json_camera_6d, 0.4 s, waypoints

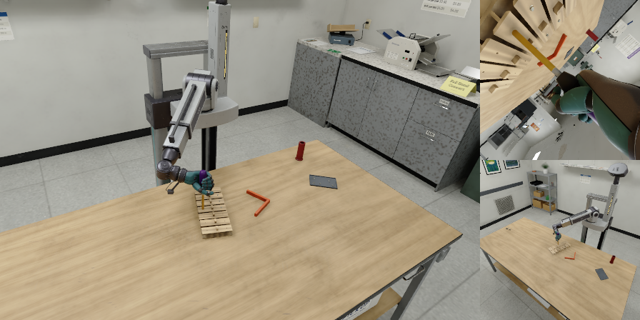R -117 137 1399, 72 50 -48, 63 -17 76, 0, tips 36 65 102, 19 31 74, 5 29 74, -8 26 68, -20 28 67. Base. Camera 1815, 6 -83 -55
{"arm": {"position": [-0.117, 0.137, 1.399], "rotation": [-0.295, 0.847, 0.442, 0.631, -0.174, 0.756], "gripper": 0.000, "thumb": [0.036, 0.065, 0.102], "index": [0.019, 0.031, 0.074], "middle": [0.005, 0.029, 0.074], "ring": [-0.008, 0.026, 0.068], "little": [-0.020, 0.028, 0.067]}, "base": [0.000, 0.000, 0.000]}

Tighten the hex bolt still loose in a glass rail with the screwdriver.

{"arm": {"position": [-0.117, 0.137, 1.398], "rotation": [-0.299, 0.844, 0.445, 0.630, -0.175, 0.756], "gripper": 0.000, "thumb": [0.034, 0.067, 0.100], "index": [0.020, 0.030, 0.069], "middle": [0.005, 0.029, 0.074], "ring": [-0.008, 0.025, 0.063], "little": [-0.018, 0.028, 0.052]}, "base": [0.000, 0.000, 0.000]}
